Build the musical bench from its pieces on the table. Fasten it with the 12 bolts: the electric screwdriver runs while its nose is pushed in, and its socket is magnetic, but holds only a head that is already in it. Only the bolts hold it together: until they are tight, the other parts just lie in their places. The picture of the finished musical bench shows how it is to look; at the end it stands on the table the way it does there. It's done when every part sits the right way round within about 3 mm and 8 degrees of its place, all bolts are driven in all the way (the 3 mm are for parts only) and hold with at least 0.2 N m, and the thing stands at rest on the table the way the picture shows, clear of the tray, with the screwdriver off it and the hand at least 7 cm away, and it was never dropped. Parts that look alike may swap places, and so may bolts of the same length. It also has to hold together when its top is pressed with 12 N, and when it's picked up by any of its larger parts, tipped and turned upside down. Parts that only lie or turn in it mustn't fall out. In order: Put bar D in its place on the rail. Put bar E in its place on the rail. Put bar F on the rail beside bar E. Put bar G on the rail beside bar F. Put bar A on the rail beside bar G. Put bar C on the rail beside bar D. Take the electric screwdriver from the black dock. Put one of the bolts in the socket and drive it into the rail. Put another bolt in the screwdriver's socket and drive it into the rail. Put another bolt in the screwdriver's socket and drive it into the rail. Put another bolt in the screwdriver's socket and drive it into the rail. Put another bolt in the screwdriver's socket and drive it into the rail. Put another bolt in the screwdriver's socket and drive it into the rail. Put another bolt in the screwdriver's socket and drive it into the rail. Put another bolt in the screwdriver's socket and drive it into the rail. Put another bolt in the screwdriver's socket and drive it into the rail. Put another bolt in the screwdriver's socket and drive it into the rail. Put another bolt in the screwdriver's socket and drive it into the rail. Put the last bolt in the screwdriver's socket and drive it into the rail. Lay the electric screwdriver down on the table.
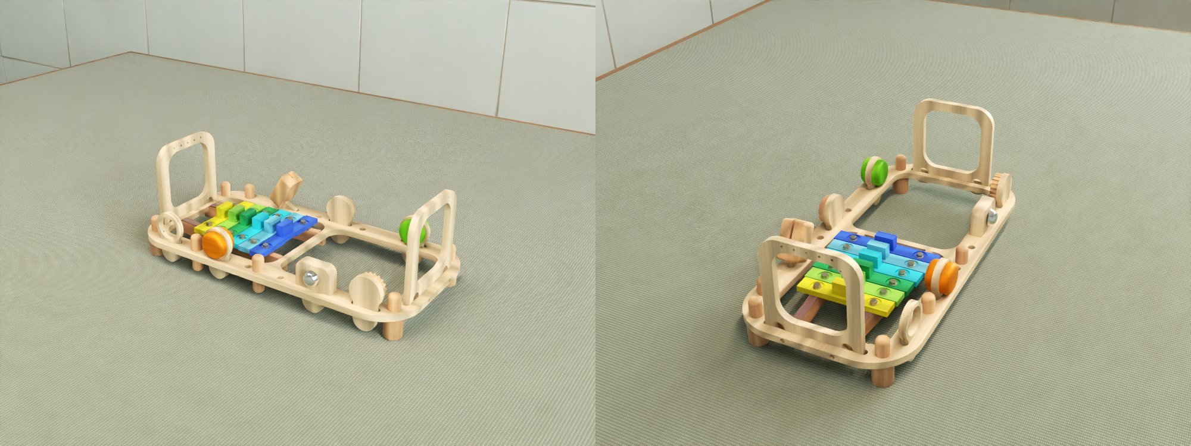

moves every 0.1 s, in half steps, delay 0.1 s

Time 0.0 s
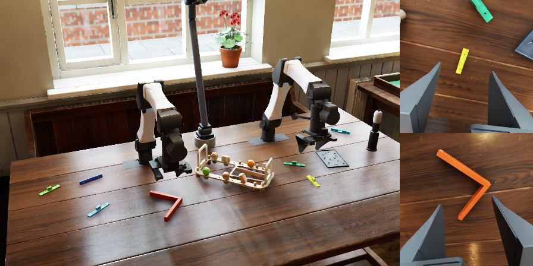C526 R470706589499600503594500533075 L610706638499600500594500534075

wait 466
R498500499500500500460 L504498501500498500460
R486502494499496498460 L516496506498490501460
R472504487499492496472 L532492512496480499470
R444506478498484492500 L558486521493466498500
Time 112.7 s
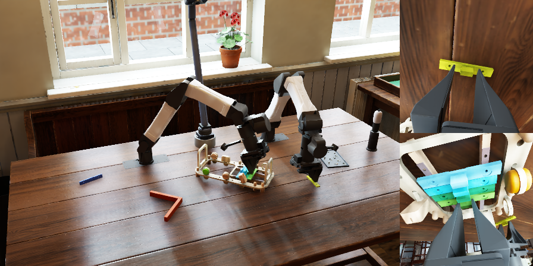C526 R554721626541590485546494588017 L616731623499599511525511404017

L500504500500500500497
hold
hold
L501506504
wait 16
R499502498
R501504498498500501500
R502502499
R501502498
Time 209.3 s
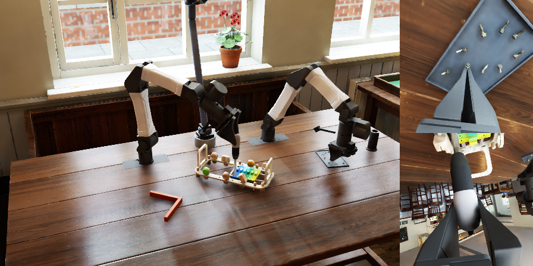C526 R537687625577556468542495591034 L642731663495599510585499553002

hold
R425624529
hold
hold
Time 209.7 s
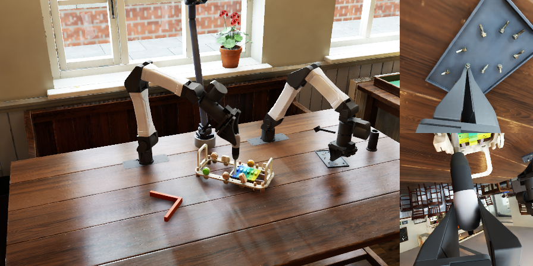C526 R537687625577556468542495591034 L642731662495599510585499553002

hold
hold
R426624531
hold
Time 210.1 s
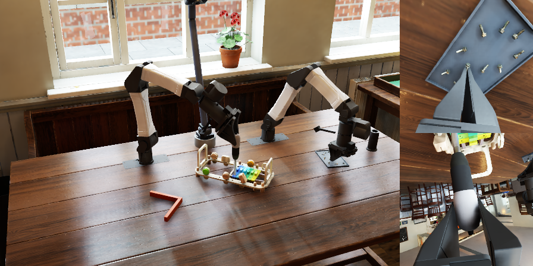C526 R537687625577556468542495591034 L642731663495599510585499553002

hold
hold
hold
hold
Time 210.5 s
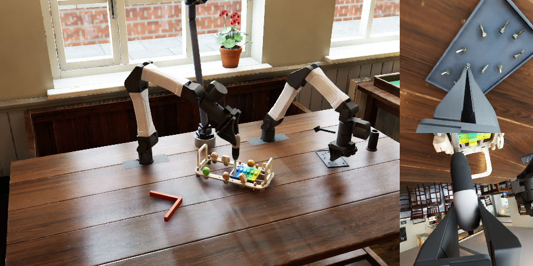C526 R537688625577556468541495591034 L642731663495599510585499553002

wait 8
R427620529 L498504501
R433610527522504548500 L500498500500500500500
R441598520520504542500 L501492498
R450580516516502535500
R464562514512502528500 L503492497
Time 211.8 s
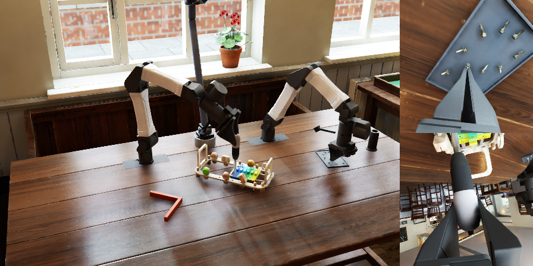C526 R537687625577555468542495591034 L642730663495599510585499553002

R474544509510502520500
R480526501508502512500
R485514500505502505500
R486504496505502496500
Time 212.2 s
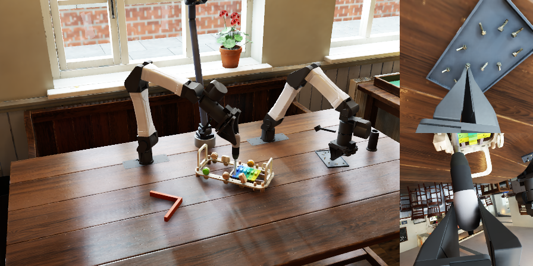C526 R537686624577555468542494591034 L642730662495599510585499553002

R479502491505502488500
R472500489509504481500
R467500486510504476500
R465500487510502476500
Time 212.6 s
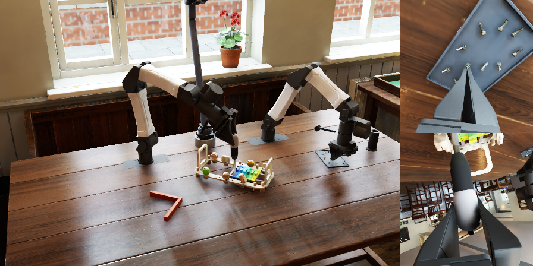C526 R534686623581550469542487590034 L643730662495599510585499553002

R463500487510502475500
R463500487509502473500
R461500488508502471500
R461500488507500471500
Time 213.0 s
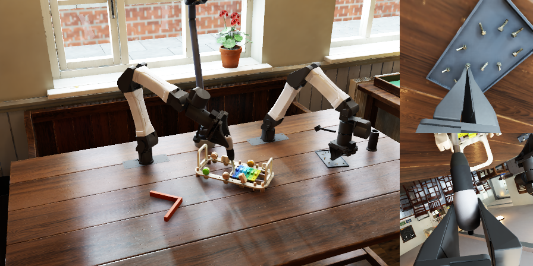C526 R529686621587540471540477589034 L642730662495599510585499553002

R463502487504498470500
R466500489502498470500
R471490492498498469500
R479478491494498472500
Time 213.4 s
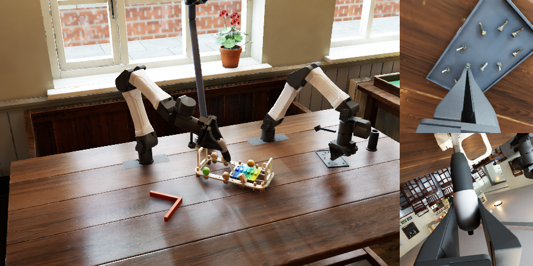C526 R523688619593527473535467588034 L642730662495599510585499553002

R490460493490496478500
R498444492486496481500 L498494499498498501500
R500440494 L489480497499494502500
R501438496 L473464493498486507500
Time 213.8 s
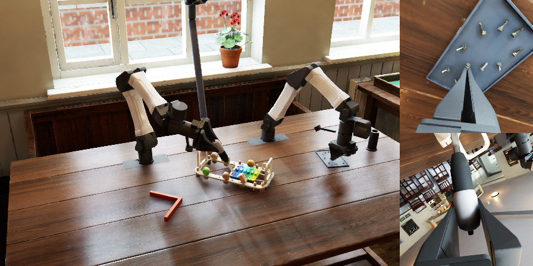C526 R519687618595518475531464588034 L642730662495599509585500553002

R505428495 L454450492497472513500
R517414495492500486500 L433448490497462519500
R540406495495500483500 L416458490501452527500
R563406497501502481500 L409470488505444532500
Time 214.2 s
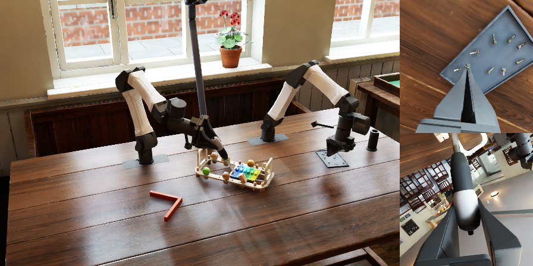C526 R520683618595519475531462587034 L633723661484599507574507567002

R593412507504502478500 L408482488508438535500
R609420518510502475500 L411488487510438535500
R620422529511502472500 L415486484512438536500
R622420537512504470500 L420482483516438537500
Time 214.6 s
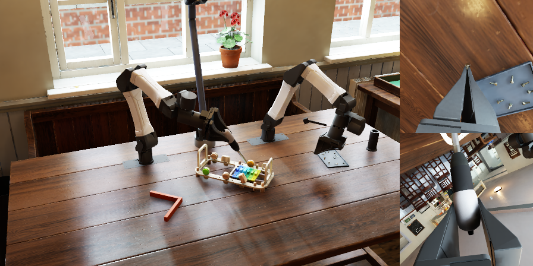C526 R534676620595516474531453583034 L618720659463593501543516589002

R618418544514504467500 L422480482519440538500
R611422548514502467500 L429480482523440537500
R603428550514500467500 L433478483525442539500
R597434550512500468500 L437476482528442540500
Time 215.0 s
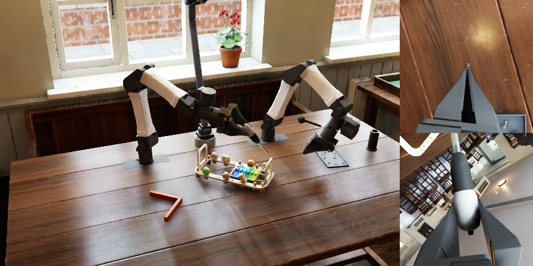C526 R553673628595512472529441575034 L606717655445583494505511599002

R581440544508500469500 L443476481528446540500
R562444537505500472500 L449474481529450538500
R542444526 L455472481526458532500
R527442515 L462470484522468525500
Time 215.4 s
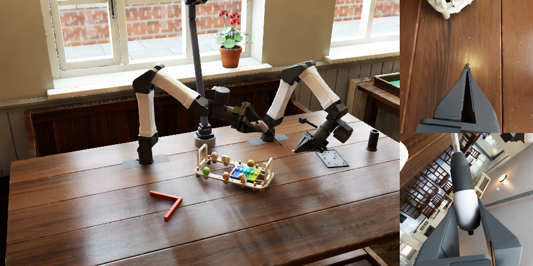C526 R564673634596509472527434570034 L597714652432572486476495597002

R516438506 L467470486515480517500
L475474490509488510500
L481478493
L488484495
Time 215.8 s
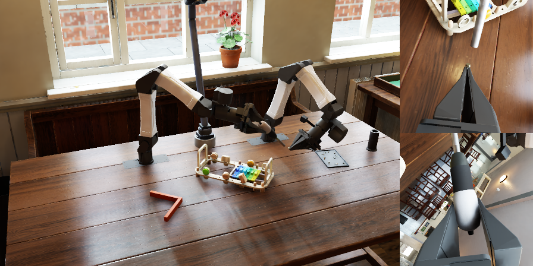C526 R566675636596510473527434570034 L592709649426565482462482591002

L493490498
hold
L498494499
hold
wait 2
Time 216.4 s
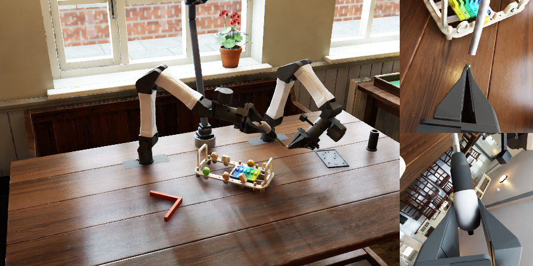C526 R566675636596510473527434570034 L591708649426565482462481590002

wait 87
L498494499
L494494500
L491492498499500502500
L491494498
L491494498497498503500
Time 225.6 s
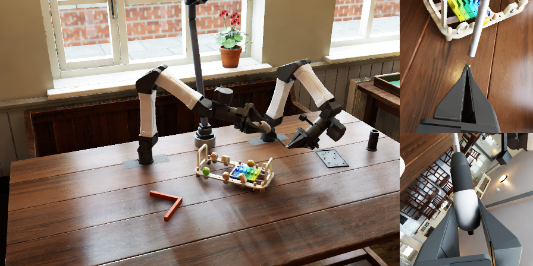C526 R566675636596510473527434570034 L590708648426564482462481591002

L489496499
L489494497
L491494496498500501500
R510432499 L493492498
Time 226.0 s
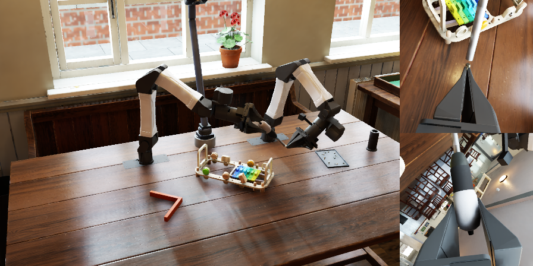C526 R566675636596510473527434570034 L589707648425563481462482591002

L495494497
R510434499 L496494499
R511436501 L496492499
R511438501498500478500 L496492499499500502500
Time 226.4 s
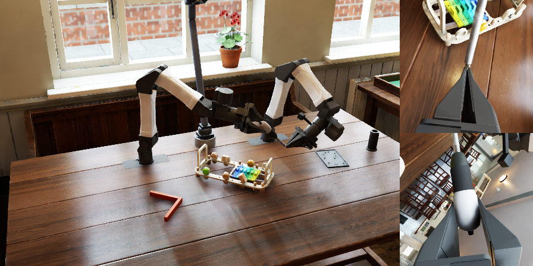C526 R566675636596509473526434570034 L588707648425563481462482591002

R509444502499500480500 L495492497
R509448504497498482500 L493492498
R512450505497498482500 L491492498499500504500
R512452507 L489492499
R512452507499498482500 L487490499500498506500
R513452509499496482500 L485490500
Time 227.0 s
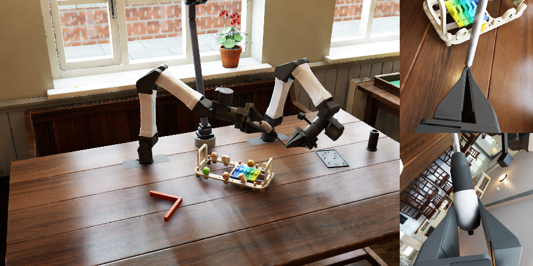C526 R567675637596509473526433570034 L588707647426564480461483591002

R511450511
R511450511500496484500 L484488500499498504500
R509450510504502486500 L484488500498496494500
R507450510511508489500 L486488502497490482500
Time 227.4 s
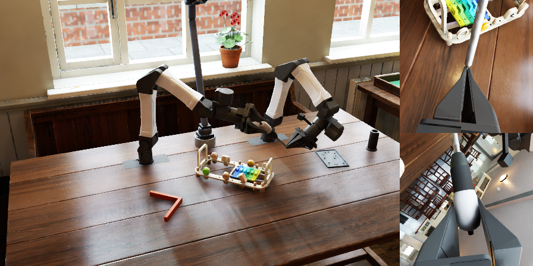C526 R567675637596510473527433569034 L588708647427565480460484590002

R505448511516512491500 L486488502495486474500
R507450510521516494500 L488486501491480474500
R511456509524518496500 L491488496484476481500
R513460511524518497500 L492488494480474487500
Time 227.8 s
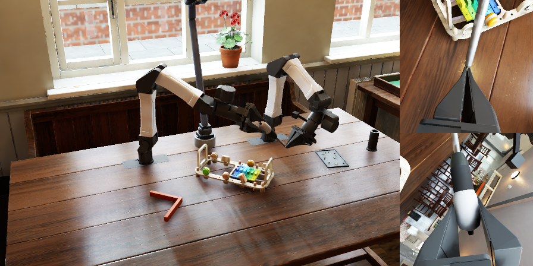C526 R567675636591518464537428559034 L588709648442577472451494587002

R513462511524518497500 L492492494476476490500
R515464510524518497500 L492492494475476490500
R518466512524518497500 L492492494475476490500
R518466512526518497500 L492490494473478491500
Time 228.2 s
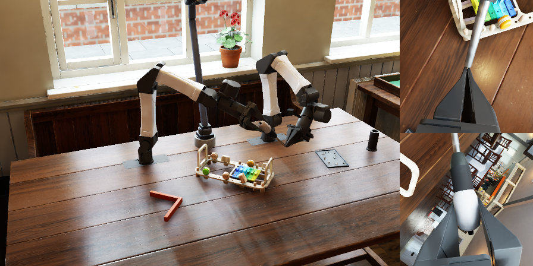C526 R567675636584530455550425542034 L588710647456578455438509578002

R518468512526518497500 L492490494473478491500
R518468512524516497500 L490488493473482493500
R518470512515510496500 L488484495481488497500
R517470508508504492500 L488482495488496501500
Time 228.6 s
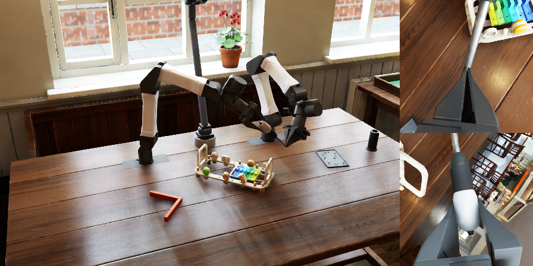C526 R567676636575542449560424525034 L589711647470575441429524566002

R516464506503502487500 L491486496495500504500
R517458501500502484500 L493494498497502503500
R516454500499502482500 L499502502499502502500
R518450497 L502508506
